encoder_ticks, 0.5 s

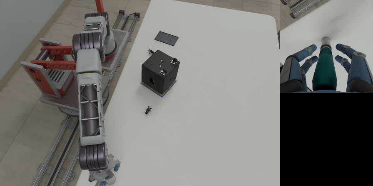R joints 67 57 52 1 71 -134, 596 -684 135, 1 1 -100, 39 92 1, 51, tips 18 -33 146, 18 33 147, -18 33 147, -18 -33 147. Torso joints 355. Base. Camera 773 -812 1001, -15 52 -84, 96 28 0
2809,2698,2641,2059,2856,524,51,18,-33,146,18,33,147,-18,33,147,-18,-33,147,355,0,0,2048

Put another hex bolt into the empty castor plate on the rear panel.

2810,2669,2579,2059,2948,524,69,18,-43,146,18,43,147,-18,43,147,-18,-43,147,355,0,0,2048
